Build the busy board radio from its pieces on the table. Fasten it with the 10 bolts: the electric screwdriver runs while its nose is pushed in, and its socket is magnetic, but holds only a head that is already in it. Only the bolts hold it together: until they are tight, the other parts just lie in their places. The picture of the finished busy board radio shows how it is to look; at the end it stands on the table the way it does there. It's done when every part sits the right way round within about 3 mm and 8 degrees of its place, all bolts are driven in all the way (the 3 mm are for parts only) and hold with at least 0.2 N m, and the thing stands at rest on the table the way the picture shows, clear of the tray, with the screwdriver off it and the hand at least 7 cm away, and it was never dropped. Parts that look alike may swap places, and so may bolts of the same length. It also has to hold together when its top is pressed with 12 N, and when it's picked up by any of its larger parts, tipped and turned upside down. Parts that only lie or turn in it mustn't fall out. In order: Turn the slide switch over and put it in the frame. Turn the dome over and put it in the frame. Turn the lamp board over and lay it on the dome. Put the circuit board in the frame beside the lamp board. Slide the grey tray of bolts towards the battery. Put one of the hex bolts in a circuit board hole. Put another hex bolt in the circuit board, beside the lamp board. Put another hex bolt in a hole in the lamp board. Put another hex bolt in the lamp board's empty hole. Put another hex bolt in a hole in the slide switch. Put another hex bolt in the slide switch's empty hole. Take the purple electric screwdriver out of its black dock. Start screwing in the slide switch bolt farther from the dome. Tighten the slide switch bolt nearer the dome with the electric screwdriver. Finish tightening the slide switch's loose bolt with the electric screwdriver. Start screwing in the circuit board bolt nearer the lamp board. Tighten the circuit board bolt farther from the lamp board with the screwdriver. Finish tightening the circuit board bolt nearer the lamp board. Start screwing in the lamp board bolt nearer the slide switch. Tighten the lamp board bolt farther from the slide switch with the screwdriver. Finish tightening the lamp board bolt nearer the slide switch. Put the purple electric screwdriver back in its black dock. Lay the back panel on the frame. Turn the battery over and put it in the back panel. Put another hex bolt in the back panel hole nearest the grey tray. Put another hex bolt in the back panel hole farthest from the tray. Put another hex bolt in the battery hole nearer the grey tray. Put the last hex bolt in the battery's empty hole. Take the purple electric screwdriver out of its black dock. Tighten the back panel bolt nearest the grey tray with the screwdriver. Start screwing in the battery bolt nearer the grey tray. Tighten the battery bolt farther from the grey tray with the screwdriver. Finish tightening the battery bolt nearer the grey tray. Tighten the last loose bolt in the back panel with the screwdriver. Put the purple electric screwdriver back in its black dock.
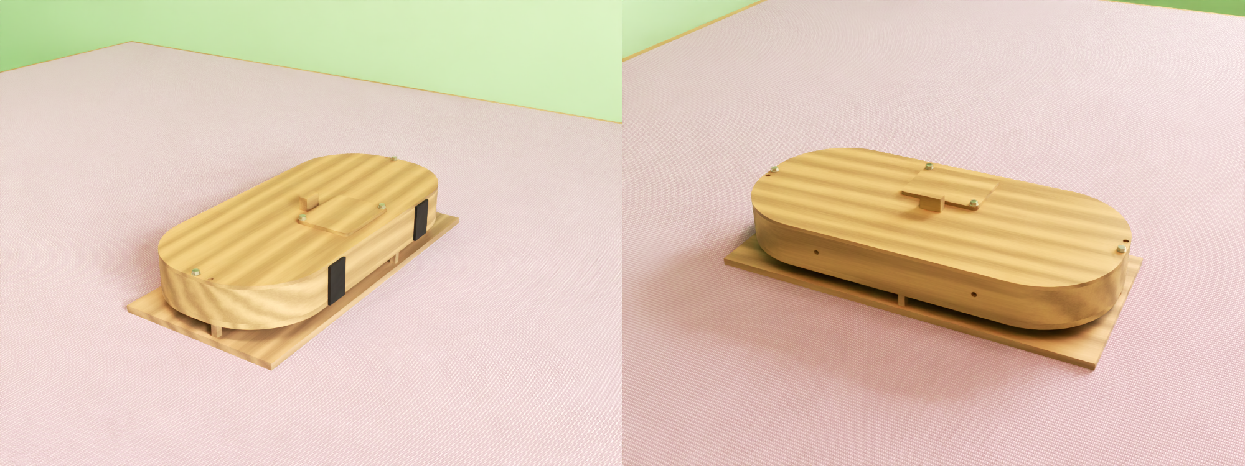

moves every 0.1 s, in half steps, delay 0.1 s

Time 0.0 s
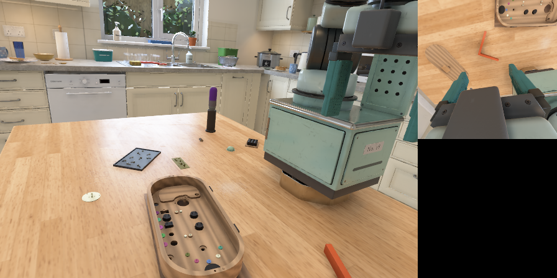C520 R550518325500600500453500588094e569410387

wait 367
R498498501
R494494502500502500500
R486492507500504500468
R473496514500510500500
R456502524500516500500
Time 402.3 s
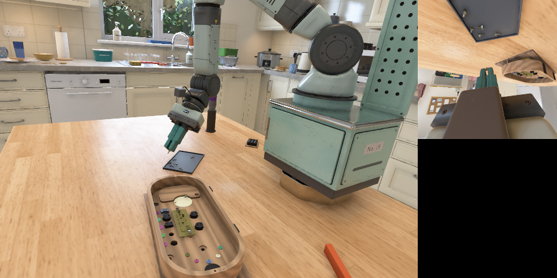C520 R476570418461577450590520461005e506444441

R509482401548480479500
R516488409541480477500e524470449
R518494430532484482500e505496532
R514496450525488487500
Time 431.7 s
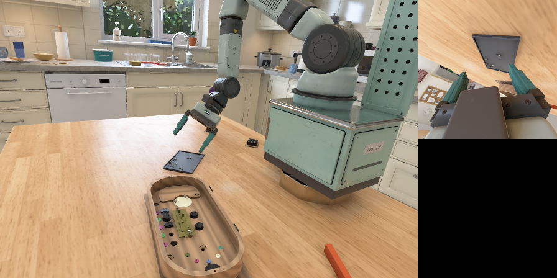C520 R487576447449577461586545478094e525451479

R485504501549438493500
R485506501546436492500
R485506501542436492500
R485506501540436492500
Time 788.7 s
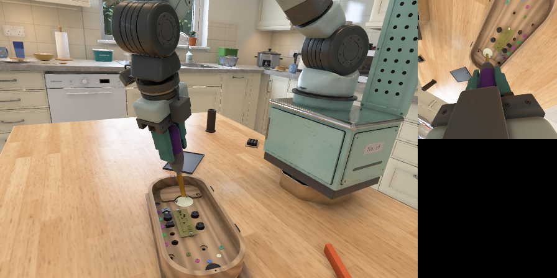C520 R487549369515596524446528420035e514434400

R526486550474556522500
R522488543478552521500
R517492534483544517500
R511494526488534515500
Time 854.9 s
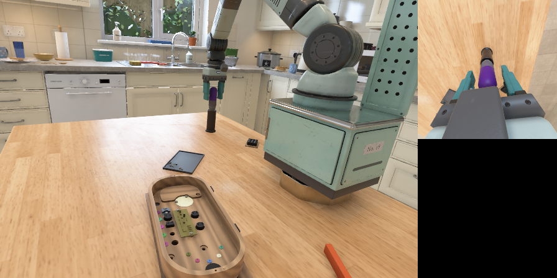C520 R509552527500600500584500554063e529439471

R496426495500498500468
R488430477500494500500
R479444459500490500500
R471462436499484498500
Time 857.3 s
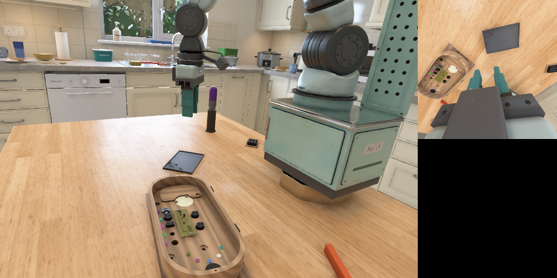C520 R490544418502600503524497597031e533417412

R523512392500480500500
R524512394500482500500
R528514393499482498500
R532514393500482500500
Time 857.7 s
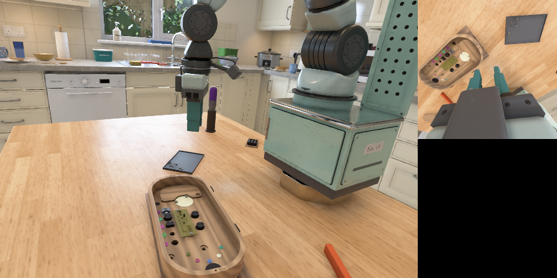C520 R496547393501600504510496599031e535418399

R539514395498482501500
R543514400498482501500
R549514398498482501500
R548512402500484500500
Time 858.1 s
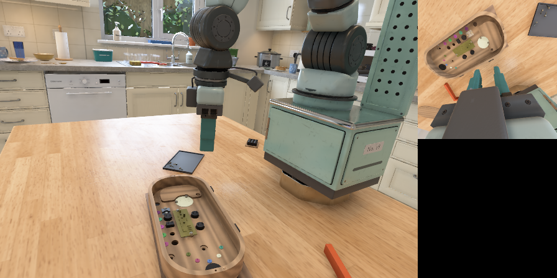C520 R503550374501600504498496600031e538419390

R549510404500484500500
R549510406500482500500
R553512405497482499500
R557512403497482499500
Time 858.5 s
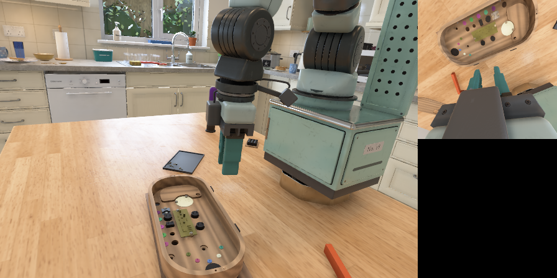C520 R514552355500600504486496599031e544422378

R561512404498482501500
R565512407498482501500
R568514410500482500500
R570514411500480500500
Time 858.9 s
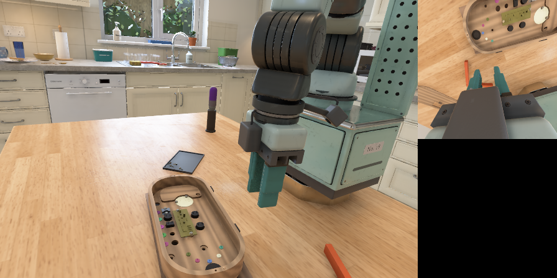C520 R526555335500600503473497596031e550425368

R569514414498480501500
R572512415497482499500
R575512418497482499500
R574514423498482501500
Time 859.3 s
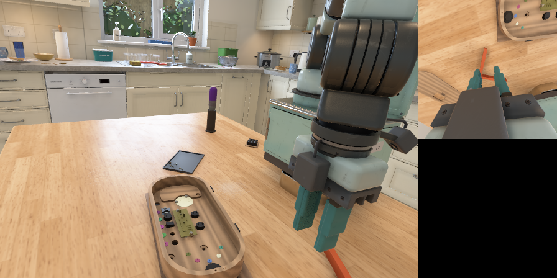C520 R541557317499600503460497592031e559430358

R576514426500482500500
R582514426499480498500
R583510430497480499500
R590512432497480499500
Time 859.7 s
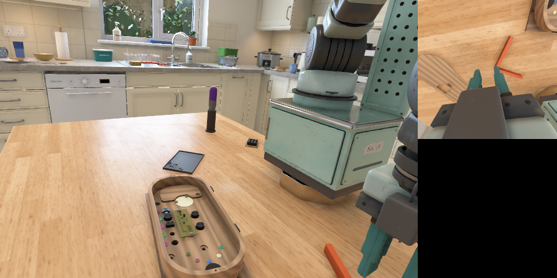C520 R557560302499600502448498586031e567436350

R590514436498482501500
R590516438500480500500
R591516440497480499500
R596516442497480499500
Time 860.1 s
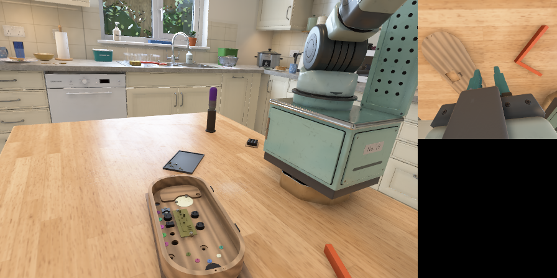C520 R576563288499600502437498577031e577443344

R595514451497480499500
R586518456499480498500
R575526465499484498500
R561532474500488500500
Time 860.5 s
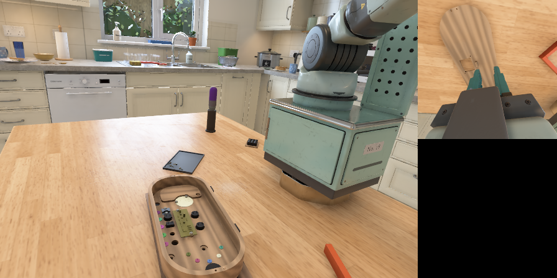C520 R594567279500600501426499568031e587452339

R538530482498492501500
R522526490
R509520495
R502512499
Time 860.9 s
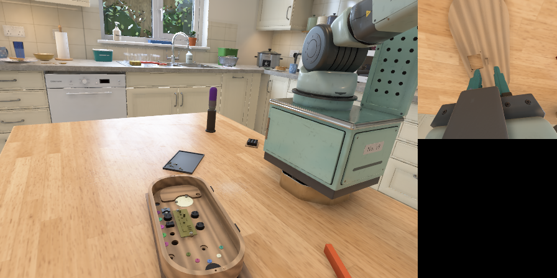C520 R602573275500600500423499564031e592460336

hold
R500502500
hold
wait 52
R498506501
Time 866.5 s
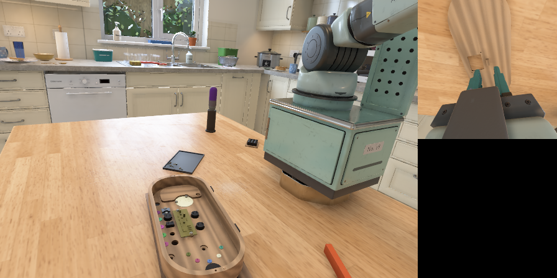C520 R602574275500600500423500564031e592461335

R499516503
R498532501496502501500
R498544501495502504500
R497548499
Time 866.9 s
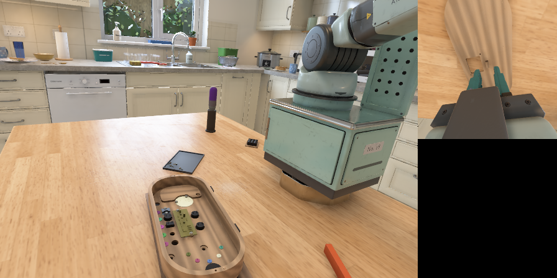C520 R602578275499600499424500565031e592463335

R497546497496502501500
R497534497
R500520500
R502508499
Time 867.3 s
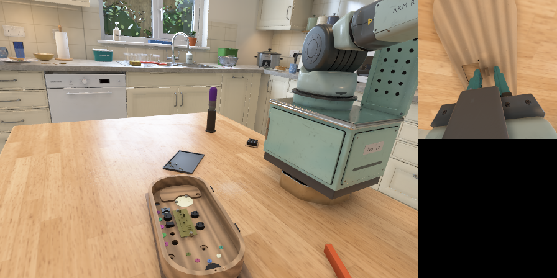C520 R601587275498600497424501566031e594469333

R500504500
hold
hold
hold
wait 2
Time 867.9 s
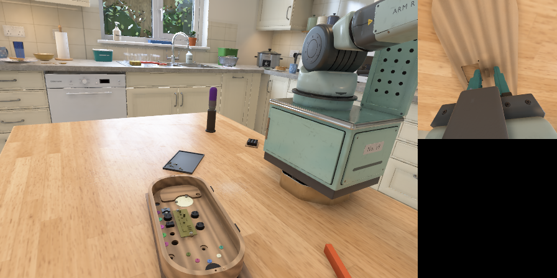C520 R601587275498600497424501566031e594470333

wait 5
R499504498
R497508499
R497508499
hold
hold
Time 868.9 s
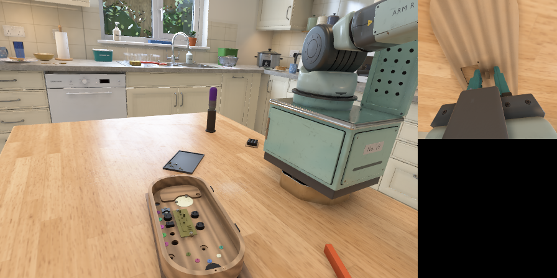C520 R601588275498600497424501566031e594471332

R500500500500500500491
hold
hold
hold
R500500500500500500491
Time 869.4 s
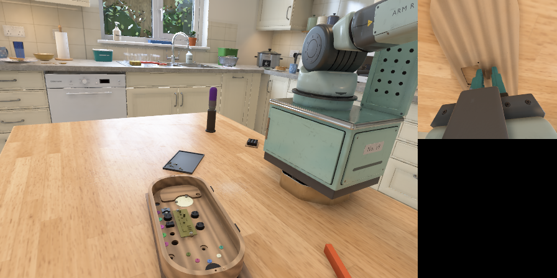C520 R601588275498600497424501566022e594471332

hold
R500500500500500500495
hold
R500500500500500500497
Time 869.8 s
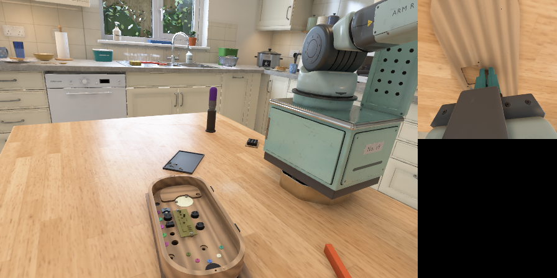C520 R601588275498600497424501565008e594471332

hold
R500500500501500502497
hold
R500500500500500500500
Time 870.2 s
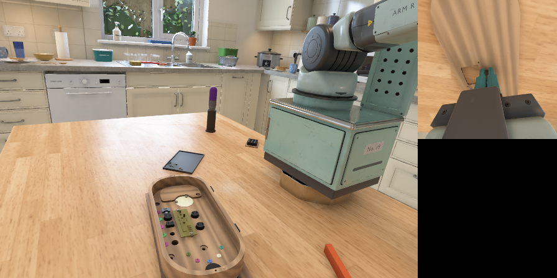C520 R601588275497600497424500565007e594471332

hold
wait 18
R498496501
R499488503
R497476503500498500500
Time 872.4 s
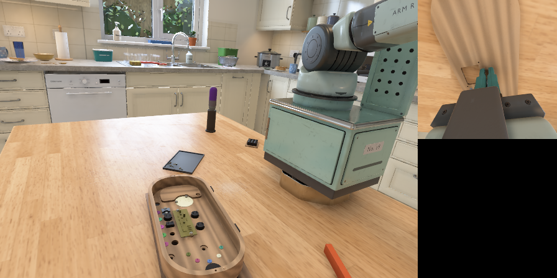C520 R601588275498600497424500565007e594471332

R491462503500496500500
R477454508500492500500
R460446514502486499500
R442450523502480499500
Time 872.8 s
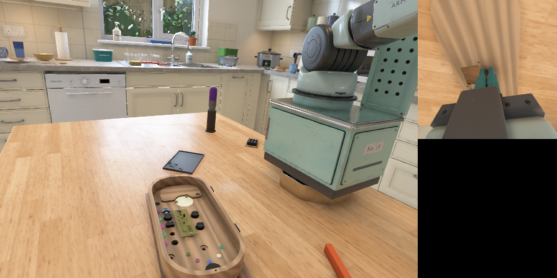C520 R599581276498600497422501563007e592464334

R423458528502476499500
R414468533502474499500
R408470535502472499500
R403472539500472500500
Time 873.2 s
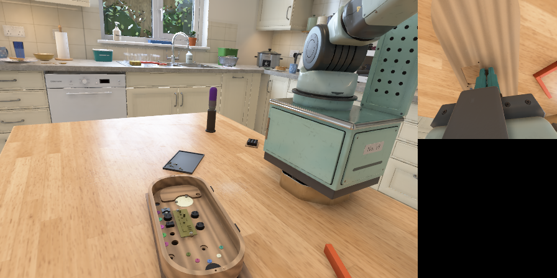C520 R584573281499600497413500550007e580454338

R405474542500474500500
R406478546502476499500
R409478549502476499500
R409480554500476500500
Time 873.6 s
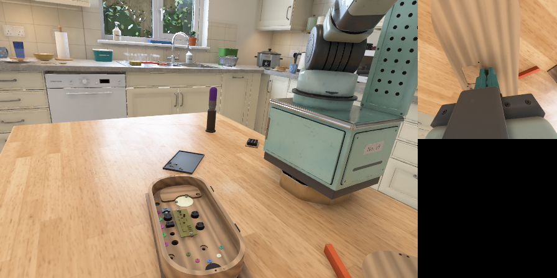C520 R565567290500600497405501532007e565446344

R411484555500478500500
R413488559500480500500
R415490560500480500500
R415492566501478502500
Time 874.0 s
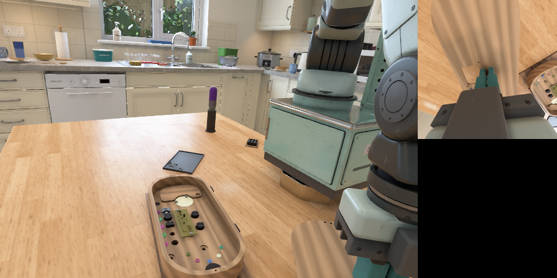C520 R544564303500600497401501514007e548439354

R422492568501480502500
R424494574500480500500
R428498579500482500500
R434502583501482502500
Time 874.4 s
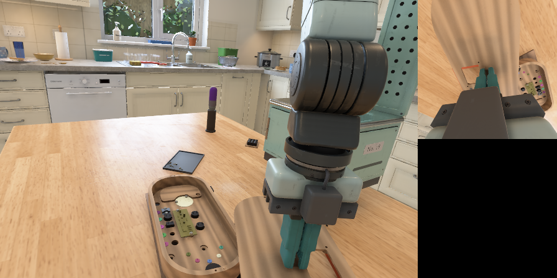C520 R529562316500600497400500501007e540436362

R439500590501482502500
R448500593501480502500
R457504600500480500500
R467506597500482500500
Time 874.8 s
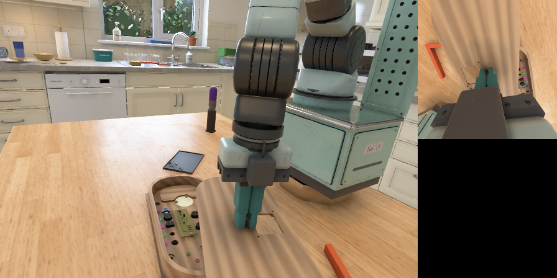C520 R517563334500600497401499487007e531433373

R469506598501482502500
R474510594501482502500
R479516579503484501500
R487524560502490499500
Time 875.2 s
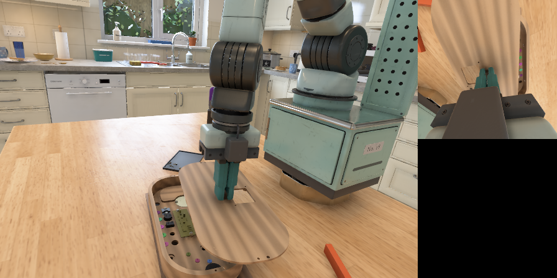C520 R510564354499600496403498474007e525430385

R493526539500494500500
R495522521500496500500
R498518507
R500512500
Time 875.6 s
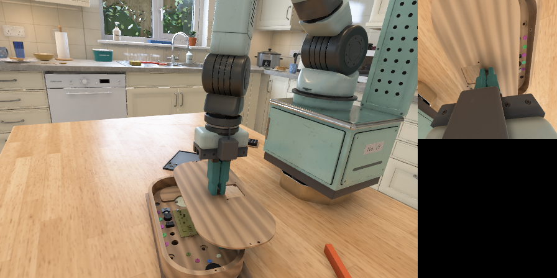C520 R508569363500600497405499469007e521433387

hold
hold
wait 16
R497500499
R495500498
